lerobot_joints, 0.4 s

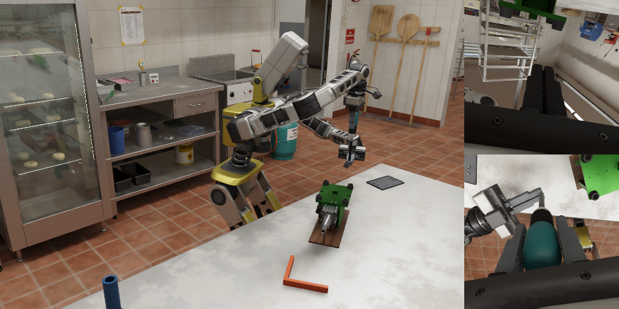R joints 115 4 -82 70 -69 107 -108, 426 30 334, 0 0 -100, -1 -100 0, 35. L joints 35 49 -47 111 -51 37 -71, 424 38 170, 16 -98 -9, 99 16 0, 2. Torso joints 330. Base. Camera 799 -1554 798, -47 81 -35, 86 51 -1
{"right_j1.pos": 115.2, "right_j2.pos": 3.7, "right_j3.pos": -82.2, "right_j4.pos": 69.7, "right_j5.pos": -68.9, "right_j6.pos": 106.8, "right_j7.pos": -108.5, "right_grip.pos": 31, "left_j1.pos": 34.7, "left_j2.pos": 49.2, "left_j3.pos": -47.0, "left_j4.pos": 110.6, "left_j5.pos": -50.8, "left_j6.pos": 36.6, "left_j7.pos": -70.5, "left_grip.pos": 1, "t1.pos": 330.0, "forward.pos": 0.0, "left.pos": 0.0, "turn_left.pos": 0.0}

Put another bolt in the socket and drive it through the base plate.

{"right_j1.pos": 116.5, "right_j2.pos": 3.9, "right_j3.pos": -83.9, "right_j4.pos": 69.6, "right_j5.pos": -67.3, "right_j6.pos": 105.7, "right_j7.pos": -108.9, "right_grip.pos": 23, "left_j1.pos": 35.0, "left_j2.pos": 49.3, "left_j3.pos": -47.0, "left_j4.pos": 110.8, "left_j5.pos": -50.8, "left_j6.pos": 36.5, "left_j7.pos": -70.1, "left_grip.pos": 16, "t1.pos": 328.7, "forward.pos": 0.0, "left.pos": 0.0, "turn_left.pos": 0.0}
